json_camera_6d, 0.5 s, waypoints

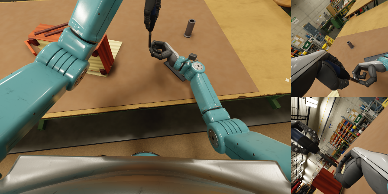R 10 -205 544, -98 2 -19, -10 -88 46, 0, tips 19 41 106, 19 53 107, 7 45 63. L 20 -271 445, -1 45 89, -38 83 -42, 26, tips 15 -17 124, 24 -59 125, 6 -58 125. Base. Camera 1276, 0 -46 -89
{"right": {"position": [0.010, -0.205, 0.544], "rotation": [0.155, -0.471, -0.869, -0.104, -0.882, 0.459], "gripper": 0.000, "thumb": [0.019, 0.041, 0.106], "index": [0.019, 0.053, 0.107], "middle": [0.007, 0.045, 0.063]}, "left": {"position": [0.020, -0.271, 0.445], "rotation": [0.926, 0.344, -0.159, -0.378, 0.826, -0.417], "gripper": 0.026, "thumb": [0.015, -0.017, 0.124], "index": [0.024, -0.059, 0.125], "middle": [0.006, -0.058, 0.125]}, "base": [0.000, 0.000, 0.000]}

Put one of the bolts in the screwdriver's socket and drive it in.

{"right": {"position": [0.010, -0.205, 0.544], "rotation": [0.156, -0.470, -0.869, -0.104, -0.882, 0.459], "gripper": 0.000, "thumb": [0.020, 0.048, 0.102], "index": [0.020, 0.049, 0.104], "middle": [0.007, 0.044, 0.063]}, "left": {"position": [0.018, -0.267, 0.444], "rotation": [0.926, 0.343, -0.158, -0.377, 0.827, -0.417], "gripper": 0.011, "thumb": [0.016, -0.032, 0.122], "index": [0.022, -0.049, 0.121], "middle": [0.005, -0.047, 0.119]}, "base": [0.000, 0.000, 0.000]}
